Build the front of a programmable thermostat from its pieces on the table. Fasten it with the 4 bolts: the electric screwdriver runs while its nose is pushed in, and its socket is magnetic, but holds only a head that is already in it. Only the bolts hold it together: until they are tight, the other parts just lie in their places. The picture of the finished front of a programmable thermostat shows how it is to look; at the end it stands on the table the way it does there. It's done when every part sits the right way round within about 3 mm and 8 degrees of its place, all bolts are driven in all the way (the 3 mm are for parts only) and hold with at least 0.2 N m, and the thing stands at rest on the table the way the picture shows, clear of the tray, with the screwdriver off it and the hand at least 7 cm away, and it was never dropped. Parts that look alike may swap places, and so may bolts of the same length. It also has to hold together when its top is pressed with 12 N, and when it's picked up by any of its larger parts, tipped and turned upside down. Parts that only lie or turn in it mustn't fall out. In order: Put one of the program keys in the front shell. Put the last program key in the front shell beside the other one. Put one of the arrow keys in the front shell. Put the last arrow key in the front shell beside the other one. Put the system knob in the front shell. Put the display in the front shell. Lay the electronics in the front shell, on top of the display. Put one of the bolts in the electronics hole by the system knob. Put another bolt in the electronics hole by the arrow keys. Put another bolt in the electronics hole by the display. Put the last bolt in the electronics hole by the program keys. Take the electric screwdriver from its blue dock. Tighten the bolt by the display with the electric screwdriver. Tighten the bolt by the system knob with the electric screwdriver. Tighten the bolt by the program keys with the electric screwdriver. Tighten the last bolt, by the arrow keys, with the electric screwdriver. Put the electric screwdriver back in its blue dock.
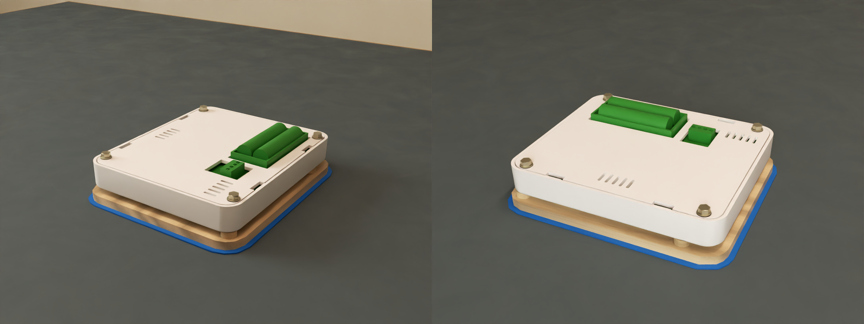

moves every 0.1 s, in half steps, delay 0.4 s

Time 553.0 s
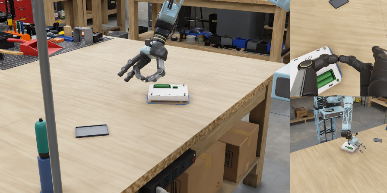C521 R500631637466575444414499551001t500486658i530606670m500511660r470605671e555500597

R507514512
R502506501495500502500
hold
hold
hold
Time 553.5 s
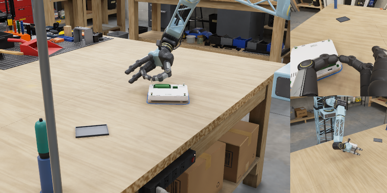C521 R507634648463550422410501543001t500486658i530606670m500511660r470605671e564525622

hold
hold
hold
hold
hold
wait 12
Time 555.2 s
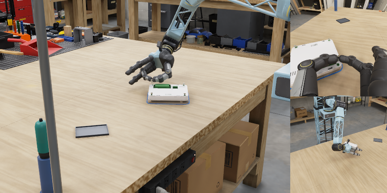C521 R507635649463547420410501543001t500486658i530606670m500511660r470605671e565527623

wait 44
R502502501
R501504503
R502506505
R503506508
R504506506
R502504505
R501502503
hold
R502500501
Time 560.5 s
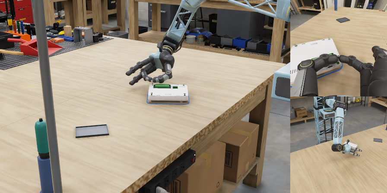C521 R508636650463547420410501543001t500486658i530606670m500511660r470605671e565528624

hold
hold
R500500500
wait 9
R500502500
R500506500e494510495
R500506500
hold
hold
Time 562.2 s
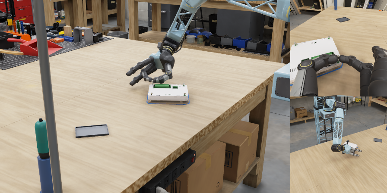C521 R508637651463547420410501543001t500486658i530606670m500511660r470605671e565529624

hold
hold
hold
hold
hold
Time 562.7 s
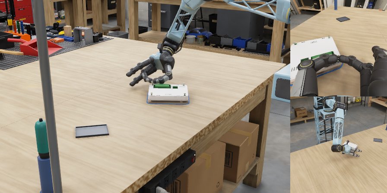C521 R508638651463547420410501543001t500486658i530606670m500511660r470605671e565530624

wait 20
R502500501
R503502504
R504502506
R504502506
R502502505
R500504504
R501506503
hold
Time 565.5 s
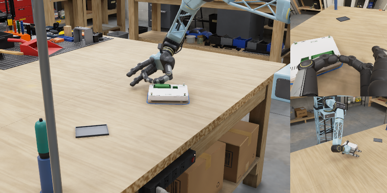C521 R508638652463547420410501543001t500486658i530606670m500511660r470605671e565531624

Rt500502500m500497499
hold
hold
hold
hold
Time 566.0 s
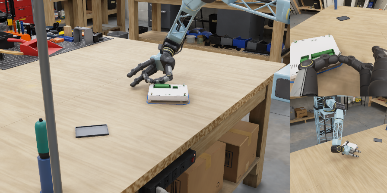C521 R509639652463547420410501543000t500488657i530606670m500508659r470605671e565532625

hold
Ri500502499m500498499r500503499
Rt500498500i500510494m500502500r500510494
Rt500496500i500514490m500506500r500517488
Rt500495501i500515489m500507501r500515488
Ri500511491r500511491
hold
Rt500499500m500501500
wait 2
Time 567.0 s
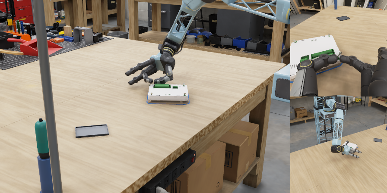C521 R509639652463547420410501543005t500484658i530621660m500513660r470621660e565532625

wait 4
R500498500
R501492503
R504482506
R505478509
R504480506
R503488504
R502494501
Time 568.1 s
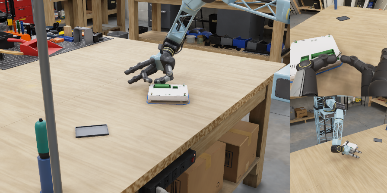C521 R509639652463547420410501543008t500483658i530625657m500515660r470625657e565531625

hold
hold
hold
hold
hold
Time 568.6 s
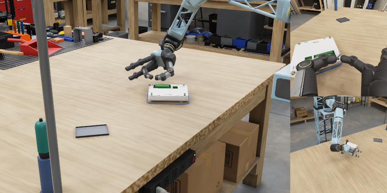C521 R510635654463547420410501543008t500483658i530625657m500515660r470625657e566529625

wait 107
Rt500501500m500499500
R500494500503500499500
R500488500506502496500
R499482497515508492500
R498478495524514487500
R497474492534520480500e471398425
R498474490539524474500
R497480488544526468500
R495486487546528464500e456412373
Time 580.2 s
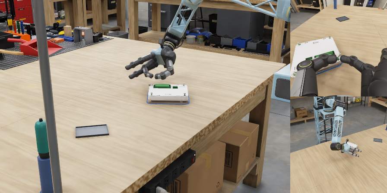C521 R509633654462551423411502545007t500484658i530625657m500514660r470625657e566524623

R493494488543528461500e458430374
R493500488539526459500e471442392
R494506490538526456500e484452413
R494510490537526455500e482468421
R491512491533524458500e471492429
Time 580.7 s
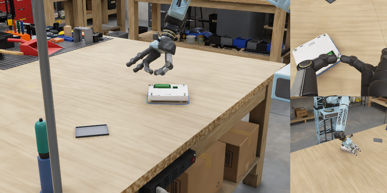C521 R509629652463577449421503561006t500484658i530625657m500514660r470625657e558499599

R490516493526520464500
R491516496519514474500
R495514496513508482500
R498508499507504490500
R500504500503502495500
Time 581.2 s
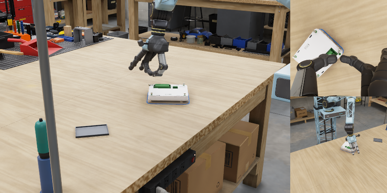C521 R508630650490598486442506581006t500484658i530625657m500514660r470625657e552490578

hold
R500500500
hold
hold
hold
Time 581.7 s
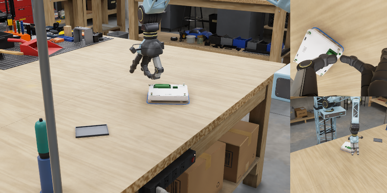C521 R507633650503600495449506586006t500484658i530625657m500514660r470625657e545495569

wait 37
R498504499
R497508496
R497510496
R497508496
R496508498
R495510496
R495510496
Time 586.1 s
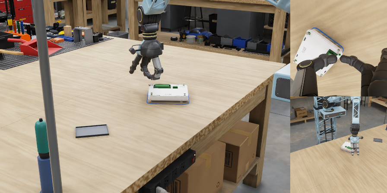C521 R507634650503600495449506586006t500484658i530625657m500514660r470625657e544496569

R497510496
R497510496
R497510496500502500500
R495510496
R497510496
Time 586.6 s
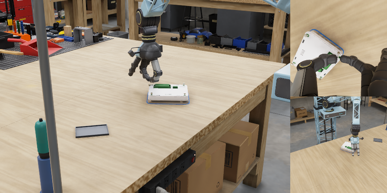C521 R506636649503600496449506586006t500484658i530625657m500514660r470625657e544497569

R498508499
R500504500
R500504500
R500504500
hold
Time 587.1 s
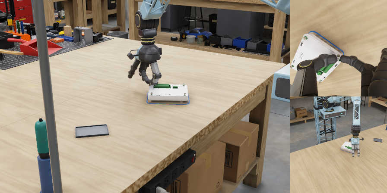C521 R505639648504600495450506586006t500484658i530625657m500514660r470625657e543499569

hold
R500500500
hold
hold
hold
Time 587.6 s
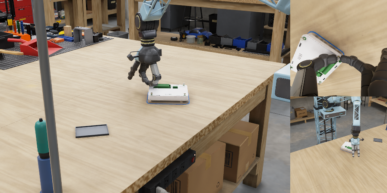C521 R505640648503600495450506586006t500484658i530625657m500514660r470625657e542499570

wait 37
Rm500499500
Rt500504500m500495500
hold
Rt500504500m500495500
Rt500499500m500499499
Rt500501498i500496503m500496497r500496503
Ri500493506r500493506
Rt500503498i500493506m500496498r500493506
Ri500492506r500493506
Ri500492506r500492506
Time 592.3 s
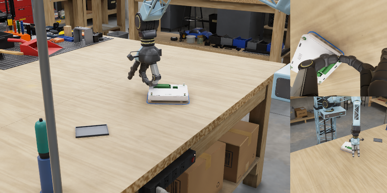C521 R505640648503600496450506586001t500486658i530625657m500511661r470625657e542499570

Ri500492506r500492506
Ri500492505r500493505
Ri500494504r500494504
hold
Ri500498501
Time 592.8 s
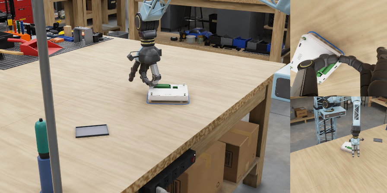C521 R505640648503600496450506586001t500485658i530615665m500511660r470615665e542500570

Rr500498501
hold
hold
hold
hold
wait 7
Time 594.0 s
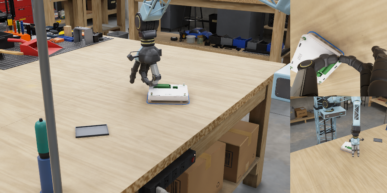C521 R505640648503600496450506586001t500486658i530605671m500511660r470605671e542499570

hold
hold
hold
hold
hold
hold
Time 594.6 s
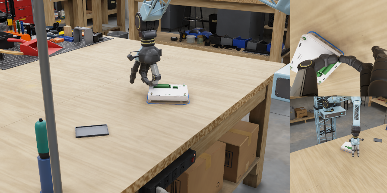C521 R505640648503600496450506586001t500486658i530605671m500511660r470605671e542499570

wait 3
R500494500499500502500
R502488501498498504500m500497499
R504478502493492514500
R505474503486484524500
R509474504478478532500m500496498e557458576
R509478504472476536500
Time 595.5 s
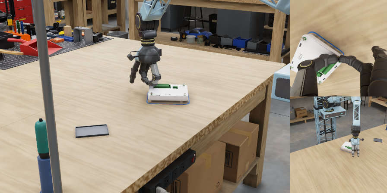C521 R505639648503600495450506586001t500486658i530605671m500511660r470605671e543499570

R507480503469476538500e564484599
R508482506465474541500e551508599
R506488505461472541500e541534601
R505496504459470540500
R506502507454470540500
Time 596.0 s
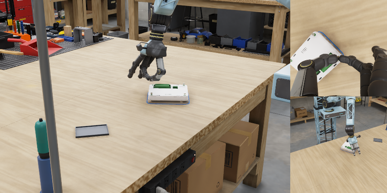C521 R506634648482596479436505576001t500486658i530606671m500511660r470605671e554490583

R507506508451470539500e540604621
R504514506452472532500
R502520505457476526500
R503520504466482520500
R504518502480490510500
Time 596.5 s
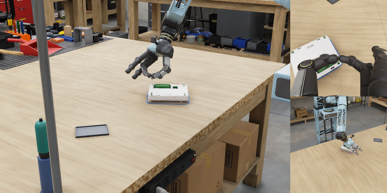C521 R506632648464577447419502558001t500486658i530606671m500511660r470606671e565498609

R501512498491496505500
R501506498
hold
hold
hold
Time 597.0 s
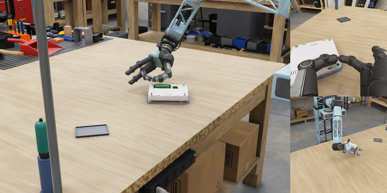C521 R507635649464548420409501541001t500486658i530606671m500511660r470606671e571523627

hold
R500500500
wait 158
R501500503
R502500505
R503502508
R503502508
R501502507
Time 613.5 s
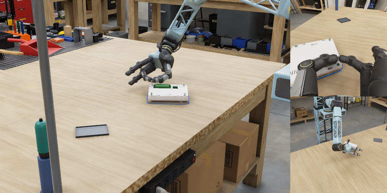C521 R507636649464548420409501541001t500486658i530606671m500511660r470606671e571525628

hold
R502500501
hold
hold
hold
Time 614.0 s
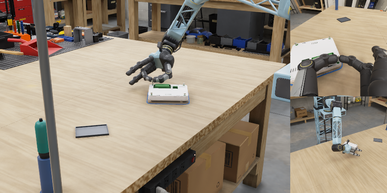C521 R508636651464548420409501541001t500486658i530606671m500511660r470606671e572526629

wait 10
R500502500
R500506500
R500508500
hold
hold
hold
